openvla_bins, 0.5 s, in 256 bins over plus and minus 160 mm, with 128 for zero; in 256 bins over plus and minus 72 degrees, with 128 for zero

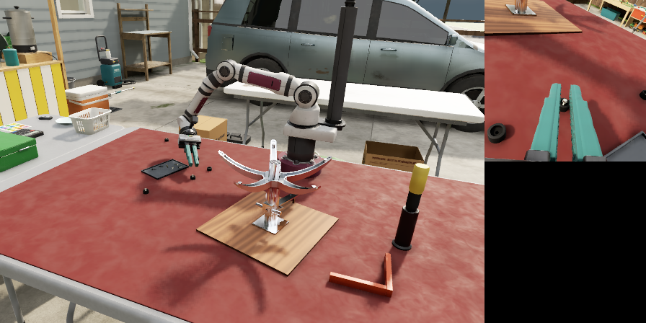R -174 5 1236, 23 68 -70, -93 -5 -36, 10. Camera 557, 3 -92 -40

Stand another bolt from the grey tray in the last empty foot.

114 121 141 130 57 150 32
